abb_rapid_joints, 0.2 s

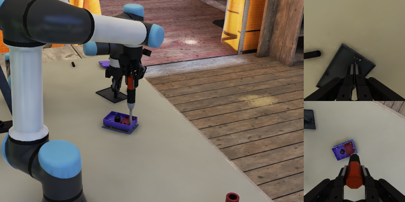R joints 31 5 102 107 89 8, 429 -41 232, 0 1 -100, 39 -92 -1, 32. L joints 4 12 130 140 91 148, 476 264 29, -3 1 -100, -58 -81 1, 2. Camera -117 -1371 876, 39 80 -45, 91 -41 4
T_ROB_R: MoveAbsJ [30.8,4.8,102.1,107.0,89.3,7.6], vmax, fine, tool0;
T_ROB_R: g_MoveTo 32.5;
T_ROB_L: MoveAbsJ [3.6,11.9,129.6,139.7,90.9,147.9], vmax, fine, tool0;
T_ROB_L: g_MoveTo 1.6;

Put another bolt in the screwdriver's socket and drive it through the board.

T_ROB_R: MoveAbsJ [30.9,4.6,103.0,108.0,89.6,6.7], vmax, fine, tool0;
T_ROB_R: g_MoveTo 22.7;
T_ROB_L: g_MoveTo 0.0;
